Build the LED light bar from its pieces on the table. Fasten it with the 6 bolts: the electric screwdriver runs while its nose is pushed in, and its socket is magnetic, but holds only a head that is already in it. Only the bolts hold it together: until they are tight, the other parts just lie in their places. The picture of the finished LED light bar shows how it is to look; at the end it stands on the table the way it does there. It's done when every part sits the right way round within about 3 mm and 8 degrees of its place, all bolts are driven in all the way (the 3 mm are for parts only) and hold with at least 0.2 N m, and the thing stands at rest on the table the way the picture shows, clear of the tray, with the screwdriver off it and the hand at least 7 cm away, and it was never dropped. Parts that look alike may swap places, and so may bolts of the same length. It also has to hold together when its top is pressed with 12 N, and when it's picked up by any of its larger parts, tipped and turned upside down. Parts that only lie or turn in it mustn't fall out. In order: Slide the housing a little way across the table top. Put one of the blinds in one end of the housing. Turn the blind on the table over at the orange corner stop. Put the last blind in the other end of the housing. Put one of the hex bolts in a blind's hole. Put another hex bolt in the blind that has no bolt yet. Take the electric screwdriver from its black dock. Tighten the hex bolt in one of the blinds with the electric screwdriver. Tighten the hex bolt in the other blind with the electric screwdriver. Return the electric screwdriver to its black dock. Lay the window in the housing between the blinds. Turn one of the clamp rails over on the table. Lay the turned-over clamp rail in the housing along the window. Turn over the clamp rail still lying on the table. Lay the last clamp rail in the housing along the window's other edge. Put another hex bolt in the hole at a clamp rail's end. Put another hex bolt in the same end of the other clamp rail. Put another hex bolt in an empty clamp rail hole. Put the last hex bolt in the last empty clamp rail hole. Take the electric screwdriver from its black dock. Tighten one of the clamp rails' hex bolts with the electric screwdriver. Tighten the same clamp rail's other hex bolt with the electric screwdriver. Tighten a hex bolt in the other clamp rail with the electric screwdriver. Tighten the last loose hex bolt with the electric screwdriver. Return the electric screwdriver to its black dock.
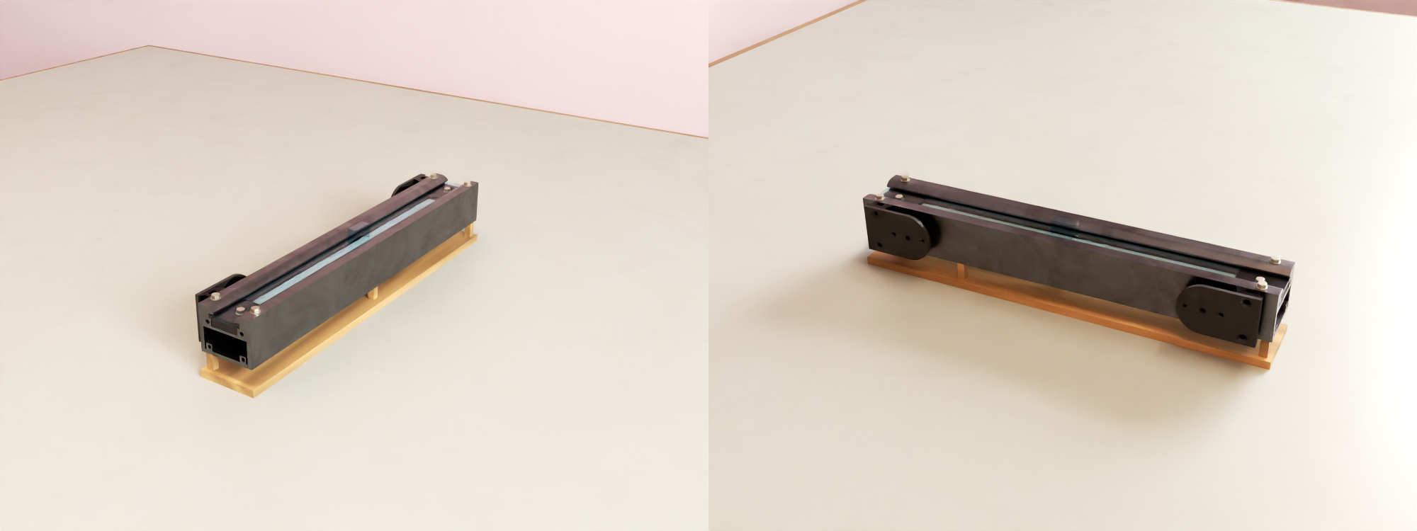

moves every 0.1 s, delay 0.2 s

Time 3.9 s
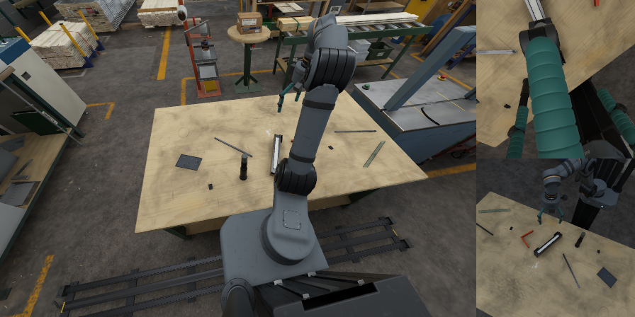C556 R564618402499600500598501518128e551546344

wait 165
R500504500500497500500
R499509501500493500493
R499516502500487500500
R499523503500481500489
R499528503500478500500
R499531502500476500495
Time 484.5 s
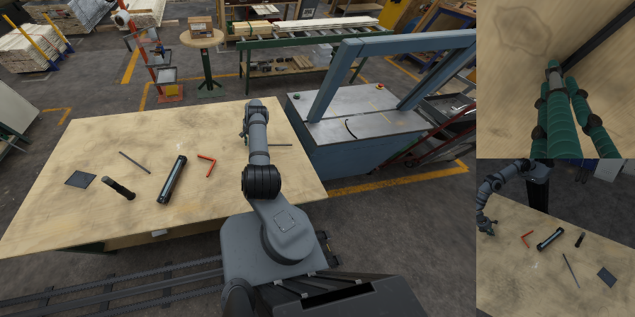C556 R519712428500600499600500502028e518608377

hold
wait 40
R500501501
R499502501
R499503500
R499503500
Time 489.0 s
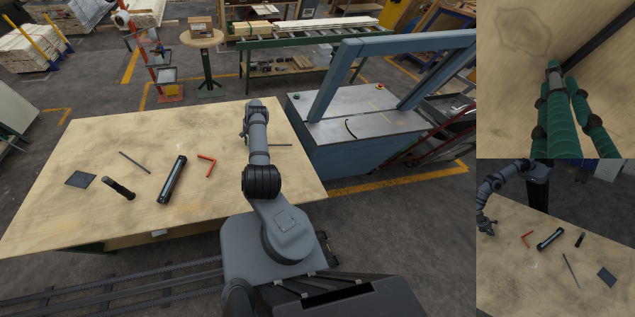C556 R519712428500600499600500502028e518608377

R500503500
R500502500
R500501500
R500501500
R500501501
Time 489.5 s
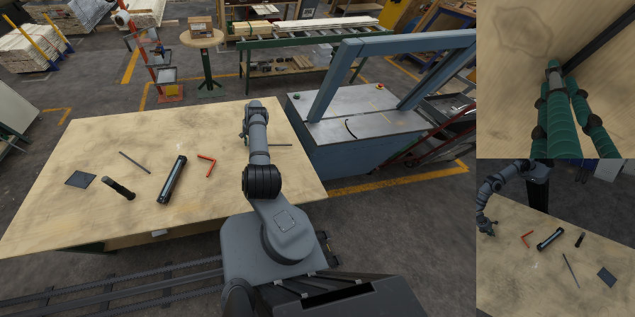C556 R518713428500600499600500502028e518610377

R500501501
R500502501
R499502500
R499501500
R499502500500500500487
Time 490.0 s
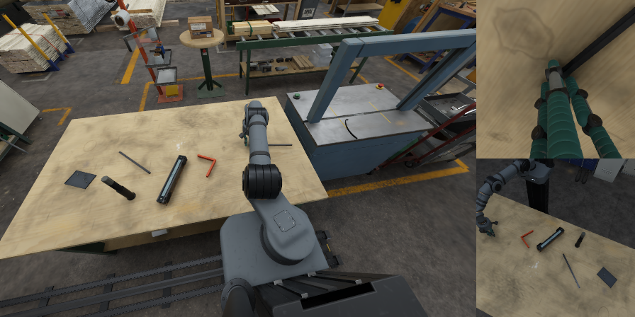C556 R518714428500600499600500502028e518610377

hold
R500500500
hold
hold
hold
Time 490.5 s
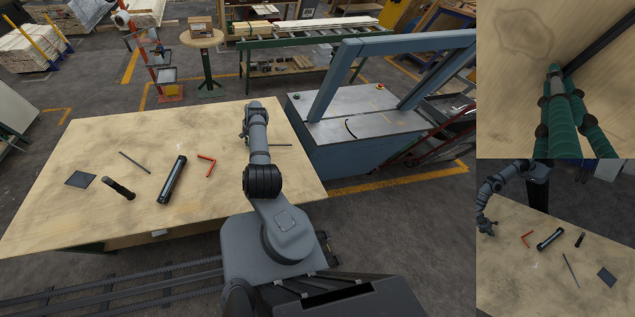C556 R518714428500600499600500502017e518611377

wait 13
R500495500
R501487499
R495475499500500502500
R486464498500500504500
R478458498500500506500
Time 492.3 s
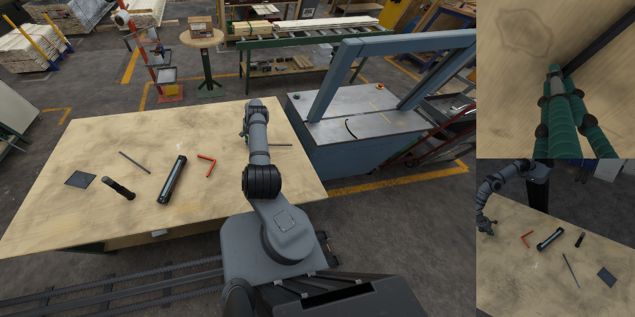C556 R518710428499600500600501502017e518608377

R473456498499500507500
R471455498499500508500
R470456498499500509500
R469455499499500510500
R469455499499500510500
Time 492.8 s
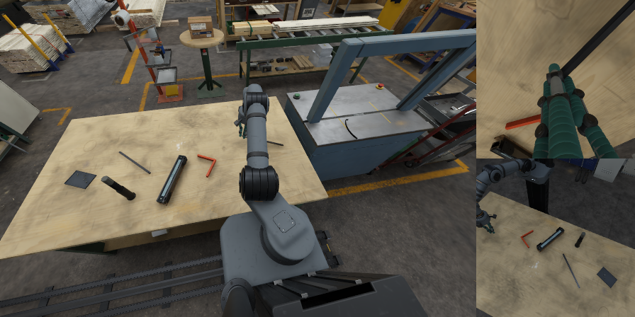C556 R507689427488599500599512502017e515591374

R470456499499500510500
R470457499499500510500
R470456500500499511500
R470456500499499511500
R470456500499500511500
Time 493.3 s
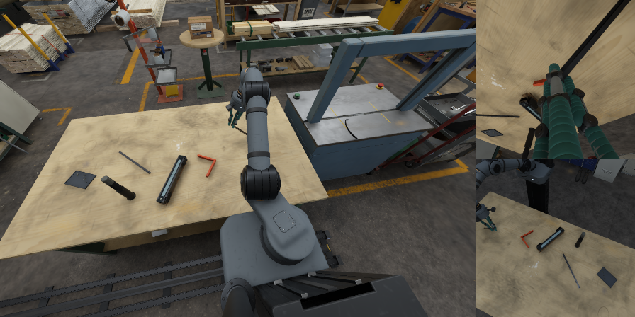C556 R488662427469595499595531502017e514579370

R469456500499500512500
R473460494499500513500e500491494
R479467486500500515500
R489479475500500516500
R501493464499500516500
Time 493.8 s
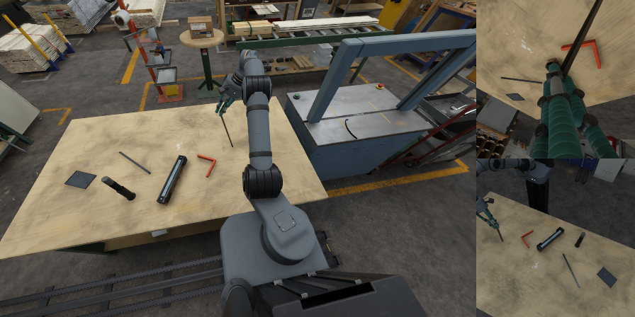C556 R474641426451587498587549502017e514573368

R508500466499500514500
R508501475499500509500
R504502486499499504500
hold
R501501499499499500500
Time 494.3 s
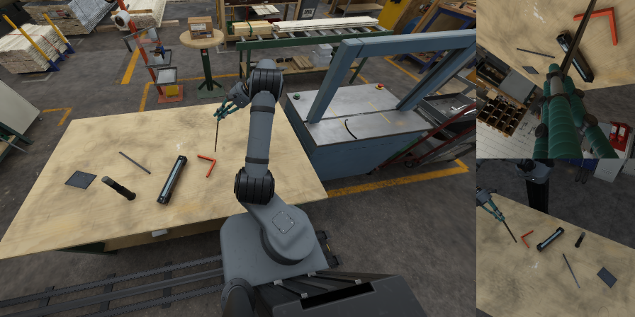C556 R473636411429571500571571501017e518562357

hold
R501500500
hold
hold
hold
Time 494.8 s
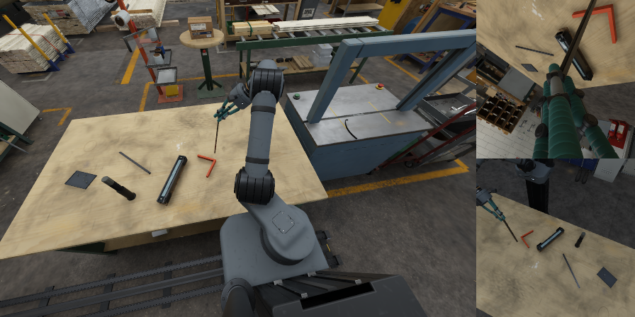C556 R474636410429570498570571502017e519562357

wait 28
R500501500
R500504500
R500507500
R500509501
R501510501
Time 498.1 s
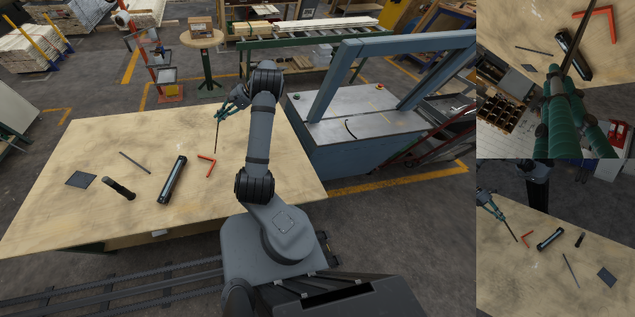C556 R474638410429571498571571502017e519563357

R508509501
R515507500
R521505500
R524505500
R526506500
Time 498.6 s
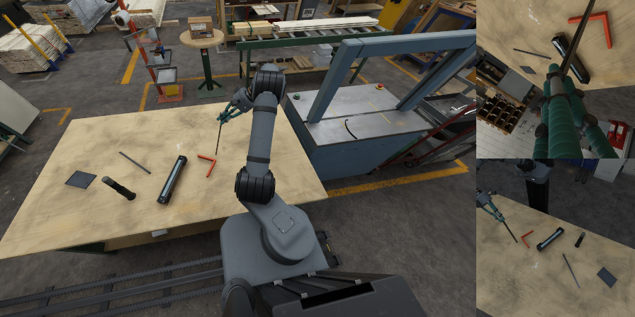C556 R478642410429570498570571502017e521565359

R527508501
R529510501
R531512500
R531514500
R531516500
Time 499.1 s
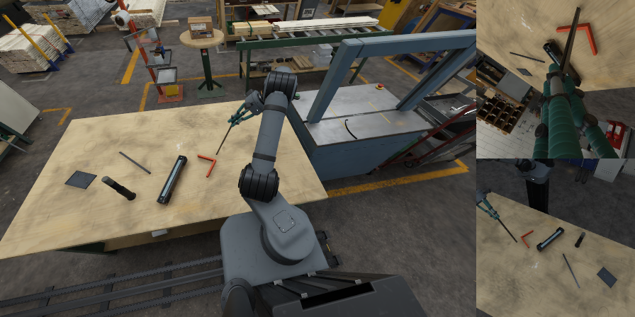C556 R493647411429570498570571502017e530567361

R531517500
R531518502
R529520502
R528522502
R528525501
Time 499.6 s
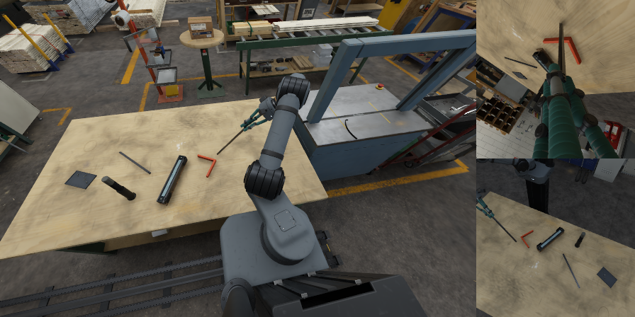C556 R510656411429570498570571502017e542573365

R528528500
R527531500
R524533501500500498500
R522535501500500497500
R520537501500501496500
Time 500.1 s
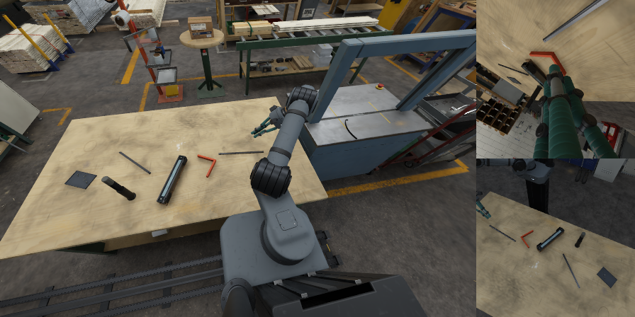C556 R525671412429570498570571502015e554584369

R517538501501501495500e506526502
R515539500501500494500
R511540499501500494500
R509539500501501494500
R508535500500501494500
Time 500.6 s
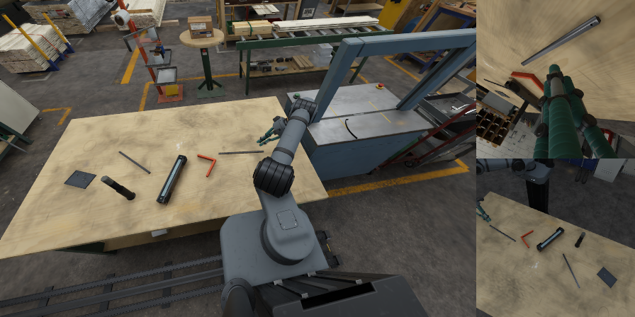C556 R534691412435576498576565502015e561598372

R505528501500500495500
R503522501501500496500
R502517500501501496500
R502515500
R501513500500500497512
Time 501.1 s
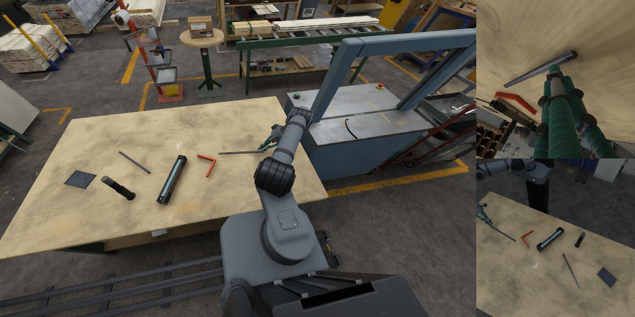C556 R537706412440580498580560502015e561609373

R501508501
hold
R500504498
hold
hold
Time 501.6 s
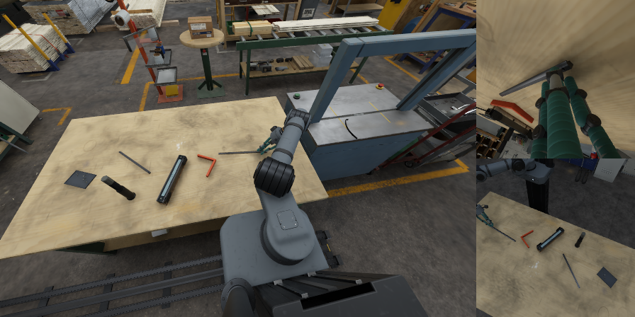C556 R538711413444583499583556502025e560611374

hold
hold
hold
hold
hold
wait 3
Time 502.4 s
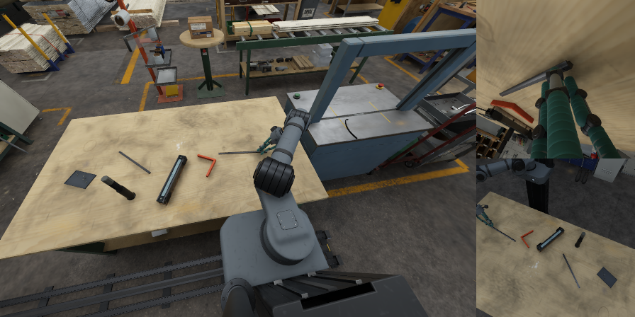C556 R538711413444583499583556502025e560611373

hold
hold
hold
hold
hold
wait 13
